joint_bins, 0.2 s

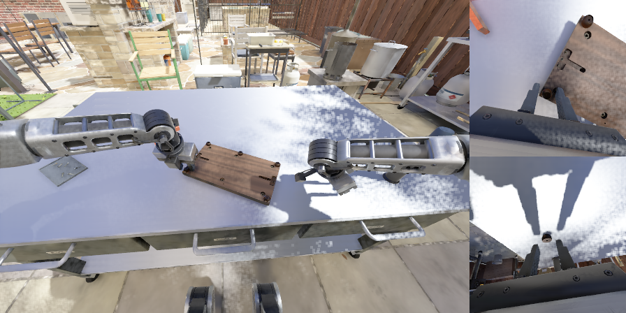R joints 84 54 -110 113 -127 102 146, 398 -356 31, 9 -64 -77, 99 15 0, 33. L joints 84 41 -99 103 -110 70 57, 486 149 41, 26 -4 -97, -17 -99 0, 33. Torso joints 333. Base. Head -2 45. Camera 121 -3 449, 71 -3 -71, -4 -100 0

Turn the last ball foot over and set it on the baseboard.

124 127 127 125 125 124 129 76 128 128 128 128 128 128 128 76 128 128 128 128 128 128
